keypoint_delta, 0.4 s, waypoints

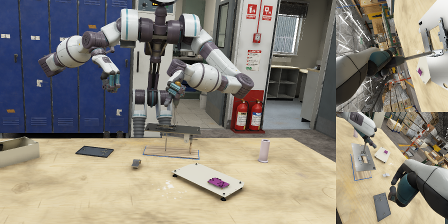R -248 257 1348, 0 100 0, 66 0 -75, 0, tips 24 46 134, 27 71 136, 9 54 93. L 103 252 1307, 63 40 -67, 71 6 70, 0, tips 85 -118 98, 31 -40 86, 8 -44 69. Base. Camera 532, 2 24 97, 100 -6 0

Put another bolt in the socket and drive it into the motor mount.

Rt500500500i500500500m500500500 L504505500500502500500502500t499500501i500499494m500495499
